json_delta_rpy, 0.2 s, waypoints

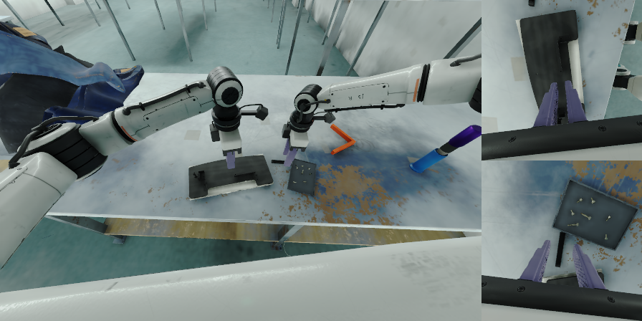R 504 -230 37, 0 -1 -100, -98 21 0, 44. L 453 -6 113, 0 1 -100, -99 -10 0, 15. Base. Head -6 54. Camera 143 -8 546, 59 -6 -81, -10 -99 0

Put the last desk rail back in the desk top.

{"right": {"position": {"x": 0.0, "y": 0.0, "z": -14.0}, "rotation": {"roll": 0.0, "pitch": -0.1, "yaw": 0.0}, "grip": 0.18}, "left": {"position": {"x": 0.1, "y": 0.0, "z": 0.0}}}
